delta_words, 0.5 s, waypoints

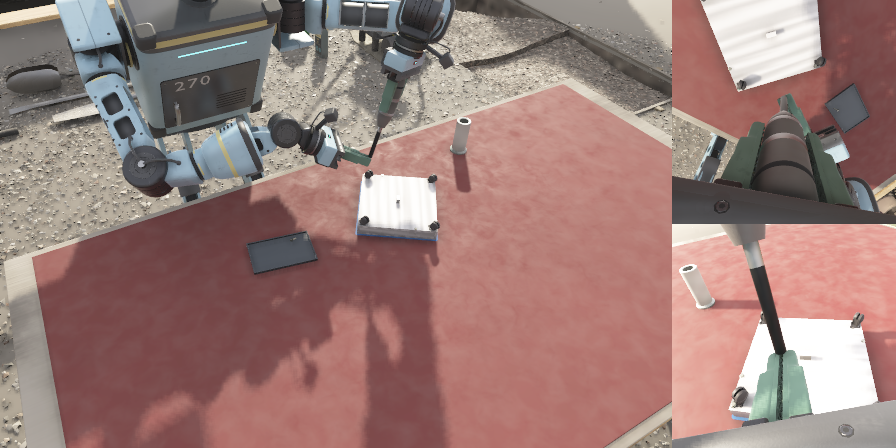R 73 770 1013, 89 45 7, 15 -13 -98, 2. L 123 632 1036, -26 95 -15, -50 -27 -82, 36. Base. Camera 909, 0 70 72, 100 -1 0

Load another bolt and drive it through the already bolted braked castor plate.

R right 0 open 11 L right 0 tipaway 0 close 36 B500500500
